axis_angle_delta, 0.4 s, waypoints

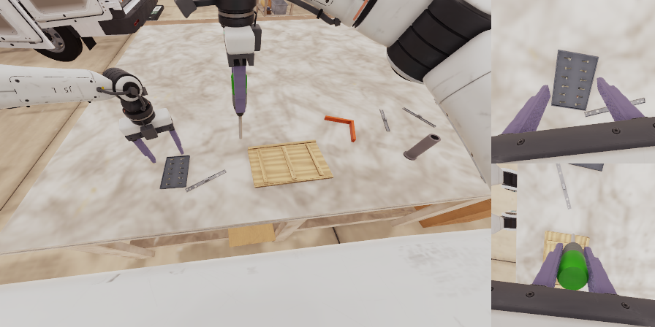R 520 -31 293, 0 0 -100, 100 3 0, 38. L 531 235 91, 0 0 -100, 30 -95 0, 88. Base. Camera 141 -8 558, 56 -6 -82, -11 -99 0

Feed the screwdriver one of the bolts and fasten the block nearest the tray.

right position: 0.0 0.0 0.1; gripper: 2.8
left position: 0.9 0.5 -1.8; rotation: 0.00 -0.01 1.00 32.6; gripper: 1.6
base: 0.0 0.0 0.0
